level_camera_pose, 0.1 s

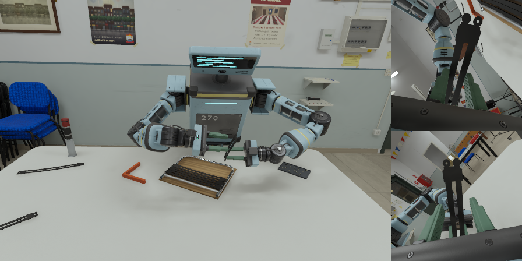R 118 369 774, 99 10 1, -5 60 -80, 44. L 157 469 876, -100 1 -2, 2 71 -70, 27. Base. Camera 654, 1 38 92, 100 -2 0
R530592444599510501495560420044 L539617469400501498502571430027 B500500500

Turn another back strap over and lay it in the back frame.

R527592444599514501493555417044 L539617469400501498502571430017
